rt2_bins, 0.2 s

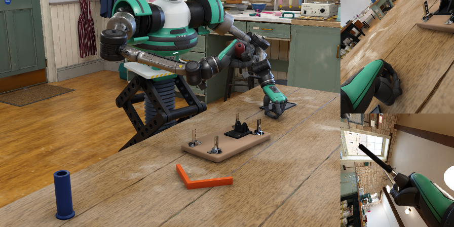R 672 -143 304, 77 63 -15, -36 61 71, 0, tips 35 63 103, 20 37 70, 6 35 70, -9 31 66, -21 29 64. L 512 147 -5, 0 -7 -100, -99 13 -1, 0, tips 18 -40 105, 19 -54 107, 7 -44 65, -10 -41 58, -21 -41 53. Base. Camera 1612 -1290 594, -73 60 -31, 64 77 -1

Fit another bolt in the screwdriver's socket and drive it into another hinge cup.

0 128 128 128 128 128 128 255 128 128 128 128 128 128 128 128 128 128 128 128 128 128 128 128 129 127 128 128 128 255 128 128 128 129 129 127 128 127 127 128 128 128 128 128 128 128 128 128
